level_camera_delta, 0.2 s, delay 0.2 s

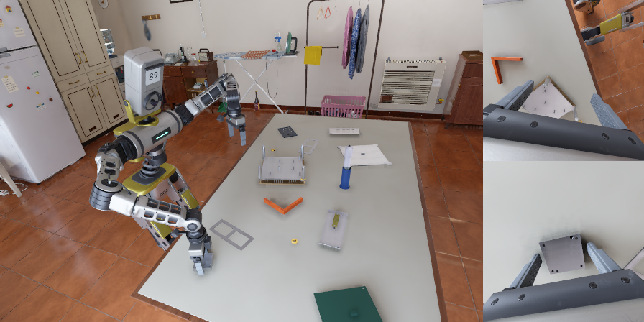R -228 856 706, 0 100 0, 3 0 100, 88. L -77 602 1209, 0 100 1, -49 -1 87, 110. Base. Camera 873, -5 52 85, 100 9 0

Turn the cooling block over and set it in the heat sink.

R500500500499500500462 B500500500
